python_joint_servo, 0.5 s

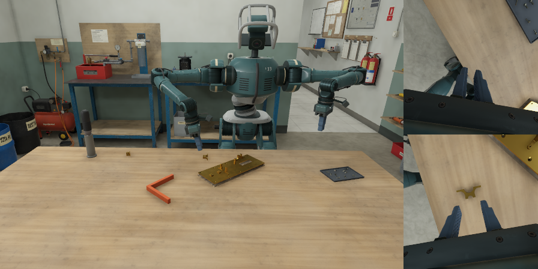R joints 98 72 -115 112 -82 64 126, 398 -300 822, 1 26 -97, 100 -2 1, 38. L joints 103 74 -104 128 -88 87 102, 347 294 901, 0 0 -100, 76 -65 0, 14. Torso joints 329. Base. Camera 1583 -280 1347, -93 -1 -37, -1 100 0
right.servo_j([1.712, 1.264, -2.006, 1.947, -1.425, 1.115, 2.194])
right.gripper.move(0.038)
left.servo_j([1.804, 1.297, -1.809, 2.236, -1.532, 1.521, 1.786])
left.gripper.move(0.014)
torso.move(0.329)
base.move(0.000, 0.000, 0.000)

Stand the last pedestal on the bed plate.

right.servo_j([1.626, 1.309, -1.980, 1.869, -1.234, 1.017, 1.975])
